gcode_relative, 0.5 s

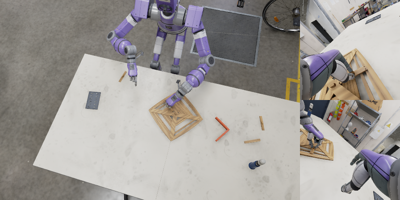R 560 -121 163, 24 9 -97, 91 33 26, 49, tips 15 3 124, 15 90 125, 6 44 74, -10 40 66. L 633 155 34, 6 -10 -99, -78 62 -11, 0, tips 15 -37 124, 16 -57 125, 6 -44 70, -10 -40 62. Base. Camera 1314 257 1689, -38 -14 -92, -27 96 -3

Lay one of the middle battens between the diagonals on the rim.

T1 G91 G1 X0.0 Y0.0 Z0.0 A0.0 B0.0 C0.0 S48.5
T2 G91 G1 X-0.1 Y-0.3 Z-2.3
T2 M100 (thumb) 0.2 2.8 1.0
T2 M100 (index) -0.9 -2.9 1.4
